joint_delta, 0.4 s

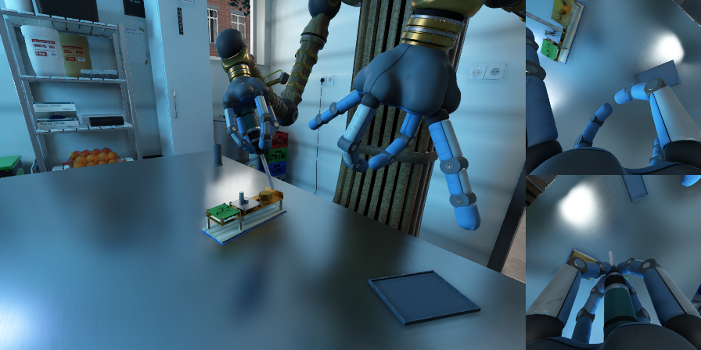R joints 17 17 -37 111 39 -108 41, 585 22 221, 1 48 -88, 100 -6 -2, 23, tips 0 -19 177, 20 3 178, -2 24 178, -22 0 177. L joints 74 48 -84 112 66 -100 25, 581 316 232, 0 -28 -96, -99 11 -3, 15, tips 0 17 163, 146 0 157, -1 -17 163, -146 0 157. Torso joints 474. Base. Camera 945 519 345, -57 -76 -32, -80 60 1

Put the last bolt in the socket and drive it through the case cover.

R516564405502435424464485t504525483i461499471m502460471r537503472 L450607424534465506600499t500501500i500500500m500500500r500500500 B500500500
